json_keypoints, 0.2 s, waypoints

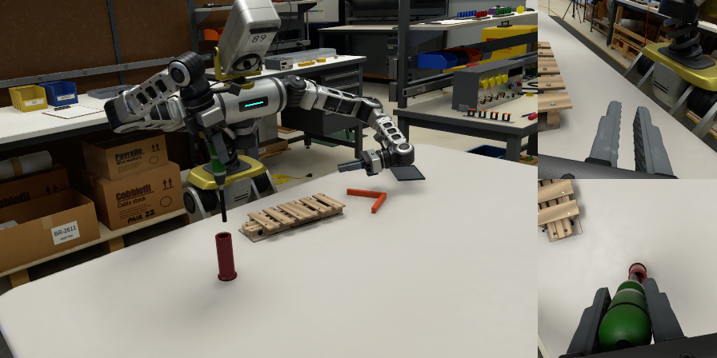R 467 -373 1068, 5 26 -96, 98 -20 0, 31. L 315 190 856, -63 -76 -16, -77 64 0, 14. Base. Camera 1396 -961 1398, -74 58 -34, 63 77 -7
{"right": {"points": [461.0, -404.0, 1183.6, 442.3, -368.2, 1067.8, 492.4, -378.2, 1067.8]}, "left": {"points": [390.4, 281.1, 875.4, 301.6, 200.9, 856.1, 327.5, 179.3, 856.2]}, "base": [0.0, 0.0, 0.000]}

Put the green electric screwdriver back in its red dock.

{"right": {"points": [464.0, -412.7, 1172.6, 450.8, -377.6, 1056.8, 491.0, -386.3, 1056.8]}, "left": {"points": [390.4, 281.3, 875.4, 301.6, 201.2, 856.1, 327.5, 179.6, 856.1]}, "base": [0.1, 0.0, 0.000]}
